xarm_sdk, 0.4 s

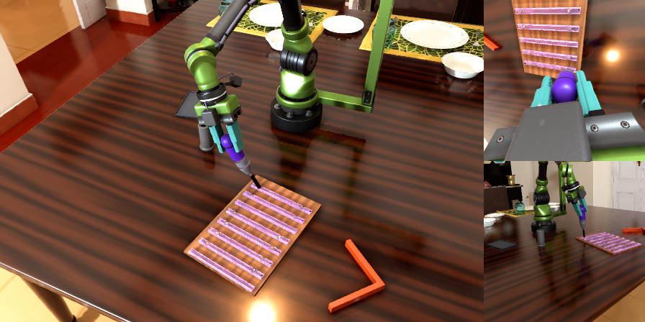R 397 -40 176, 12 33 -94, 2 -94 -33, 35. Camera 1064 321 819, -66 -33 -68, -41 91 -4
arm.set_servo_cartesian([396.7, -40.5, 176.0, -160.5, -6.9, -1.4])
arm.set_gripper_position(320)

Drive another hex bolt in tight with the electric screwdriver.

arm.set_servo_cartesian([404.4, -51.4, 170.4, -156.7, -4.3, -2.1])
arm.set_gripper_position(0)
